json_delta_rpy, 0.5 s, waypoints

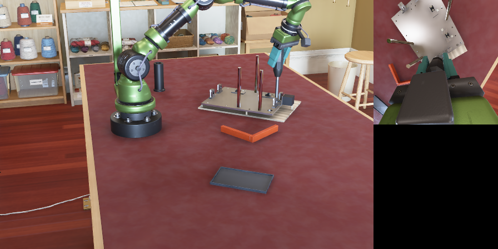R 502 42 183, -18 33 -92, 89 47 0, 37. Camera -162 -1522 617, 20 91 -37, 98 -22 -1

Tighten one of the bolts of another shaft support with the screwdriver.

{"arm": {"position": {"x": 0.0, "y": 0.0, "z": -4.0}, "rotation": {"roll": -0.1, "pitch": -0.2, "yaw": 0.2}, "grip": 0.22}}
